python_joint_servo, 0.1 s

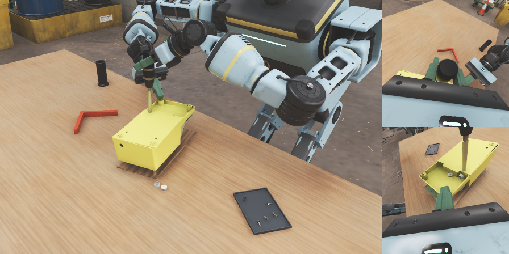R joints 128 77 -112 125 -49 25 122, 452 -192 128, 29 82 -49, 95 -32 2, 0. L joints 110 9 -65 97 -119 58 20, 541 -161 266, 37 -77 -52, -90 -43 -1, 32. Torso joints 335. Base. Camera 1160 668 656, -61 -61 -51, -71 70 0
right.servo_j([2.233, 1.345, -1.955, 2.186, -0.852, 0.439, 2.121])
right.gripper.move(0.000)
left.servo_j([1.927, 0.157, -1.132, 1.696, -2.068, 1.017, 0.353])
left.gripper.move(0.032)
torso.move(0.335)
base.move(0.000, 0.000, 0.000)

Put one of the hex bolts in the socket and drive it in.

right.servo_j([2.227, 1.328, -1.975, 2.171, -0.873, 0.446, 2.136])
left.servo_j([1.924, 0.150, -1.136, 1.668, -2.046, 1.021, 0.336])
left.gripper.move(0.001)
